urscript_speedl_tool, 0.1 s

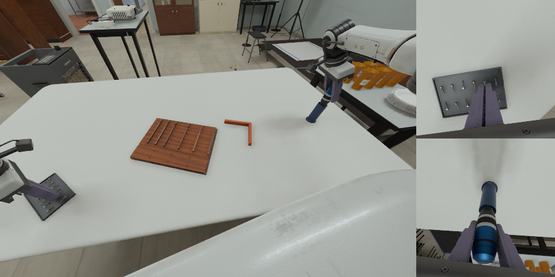R 543 350 537, 50 86 1, -3 0 100, 37. L -510 467 146, -1 100 0, 83 1 -55, 2. Base. Head -20 50. Camera 492, 0 77 64, 100 0 0

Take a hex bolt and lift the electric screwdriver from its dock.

speedl(in_tool([-0.016, 0.003, -0.027, 0.00, 0.00, 0.00]), a=5) # right
rq_move(200) # right
speedl(in_tool([0.000, 0.000, 0.000, 0.00, 0.00, 0.00]), a=5) # left
rq_move(255) # left
set_base([0.000, 0.000, 0.00])
set_head([0.00, 0.00])
